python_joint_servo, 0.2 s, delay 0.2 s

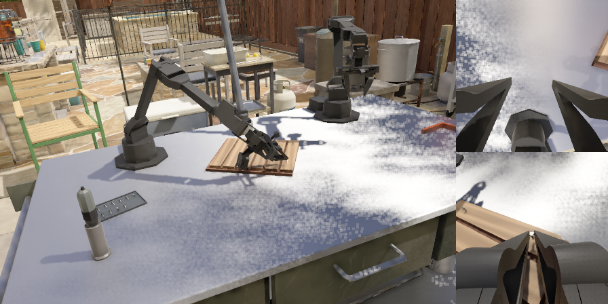R joints 40 33 90 62 37 -85, 426 -21 48, 5 74 -67, 99 -14 -9, 6. L joints 24 -16 113 0 78 -1, 326 350 191, 8 -4 -100, -42 -91 0, 54. Camera 1384 -551 574, -86 29 -41, 35 93 -8
right.servo_j([0.696, 0.572, 1.575, 1.090, 0.651, -1.484])
right.gripper.move(0.006)
left.servo_j([0.423, -0.273, 1.975, 0.000, 1.353, -0.013])
left.gripper.move(0.054)

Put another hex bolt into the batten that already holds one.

right.servo_j([0.696, 0.579, 1.576, 1.080, 0.651, -1.478])
right.gripper.move(0.001)
